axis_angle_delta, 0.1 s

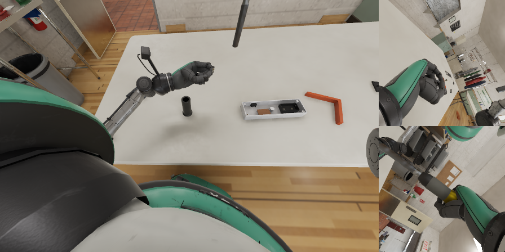R 443 121 515, 57 82 -6, -82 57 -7, 0, tips 35 63 103, 20 36 70, 5 35 70, -9 31 65, -22 30 62. L 455 119 226, 6 -99 10, -99 -5 13, 0, tips 18 -39 106, 19 -51 108, 7 -43 70, -10 -41 62, -21 -39 57. Base. Head 26 54. Camera 125 32 500, 41 25 -88, 43 -90 -6

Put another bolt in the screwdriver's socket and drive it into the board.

right position: 0.0 0.0 0.0; rotation: -0.84 0.55 -0.03 0.3; thumb: -0.1 0.3 -0.2; index: 0.1 0.8 -1.5; middle: -0.1 0.8 -1.4; ring: -0.1 1.0 -1.1; little: 0.0 0.9 -1.4
left position: -2.8 -3.4 0.6; rotation: -0.67 -0.51 -0.53 8.5; thumb: -0.1 -0.2 -0.1; index: 0.0 0.1 -0.1; middle: 0.0 0.0 0.1; ring: 0.0 0.0 0.0; little: 0.0 0.0 0.0
base: 0.0 0.0 0.0
